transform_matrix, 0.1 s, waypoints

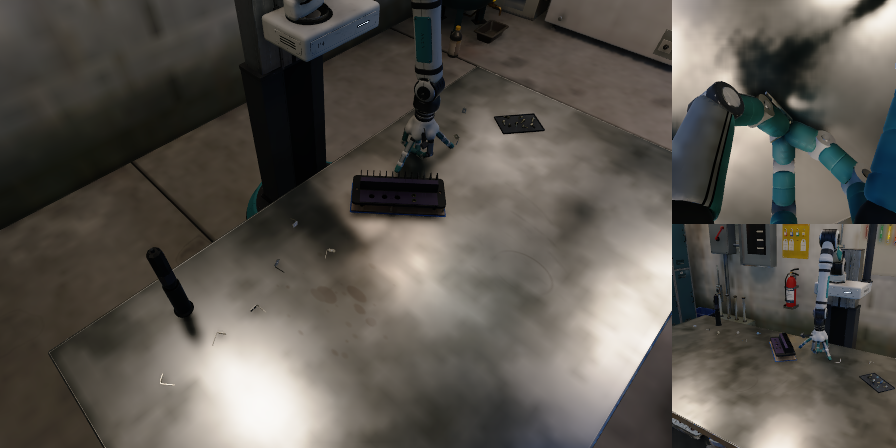R 478 81 3, -1 0 -100, -97 22 0, 0, tips 0 -8 132, 111 -36 131, 5 6 133, -5 7 133, -111 -36 131. Base. Camera 1099 -891 973, -47 45 -76, 70 71 -1
matrix: -0.223 -0.975 -0.005 0.478 -0.975 0.223 -0.005 0.081 0.006 0.004 -1.000 0.003; gripper: 0.000; thumb: 0.000 -0.008 0.132; index: 0.111 -0.036 0.131; middle: 0.005 0.006 0.133; ring: -0.005 0.007 0.133; little: -0.111 -0.036 0.131
base: 0.000 0.000 0.000

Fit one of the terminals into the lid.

matrix: -0.208 -0.978 -0.002 0.478 -0.978 0.208 -0.005 0.081 0.006 0.001 -1.000 0.003; thumb: 0.000 -0.004 0.130; index: 0.103 -0.033 0.137; middle: 0.002 0.003 0.130; ring: -0.003 0.004 0.130; little: -0.102 -0.033 0.139
